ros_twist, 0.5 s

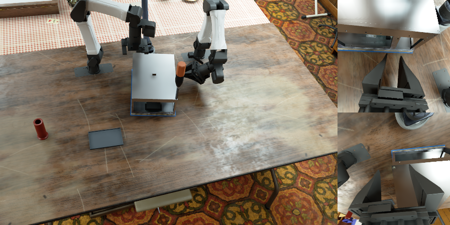R 106 -95 900, 1 0 -100, 14 99 0, 75. L 241 128 833, -28 -68 -68, -92 38 0, 32. Camera 1401 -410 2071, -58 25 -78, 29 95 9

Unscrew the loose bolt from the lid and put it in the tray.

right_twist: {linear: {x: 0.000, y: 0.000, z: -0.003}, angular: {x: 0.00, y: 0.00, z: 0.00}}
right_gripper: {position: 0.072}
left_twist: {linear: {x: 0.000, y: 0.000, z: 0.000}, angular: {x: 0.00, y: 0.00, z: 0.00}}
left_gripper: {position: 0.032}
